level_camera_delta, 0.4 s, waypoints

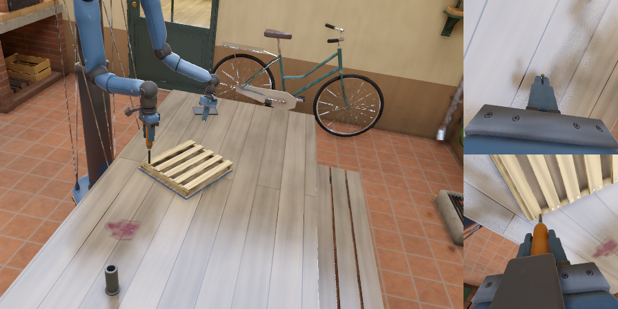R -266 869 1442, 0 100 0, 60 0 -80, 30. L -41 1012 1940, -14 93 -33, -98 -18 -9, 2. Base. Camera 1065, 6 54 84, 99 -12 0

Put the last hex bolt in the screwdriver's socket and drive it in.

R499504500500500500471 L475491419474542489499 B500501500
